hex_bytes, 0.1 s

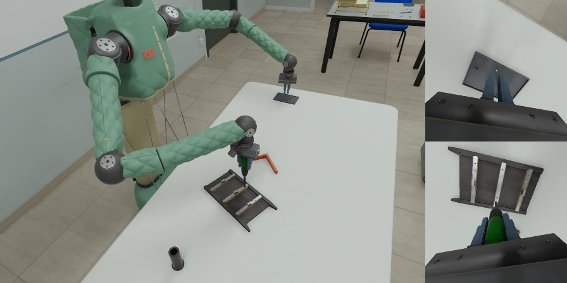R 73 851 831, -1 100 0, -89 -1 46, 31. L 418 970 1609, 0 100 -1, 96 0 -28, 9. Camera 1011, -5 65 76, 100 8 0

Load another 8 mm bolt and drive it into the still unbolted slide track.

800800800800800800FFF800800800800800800E9D
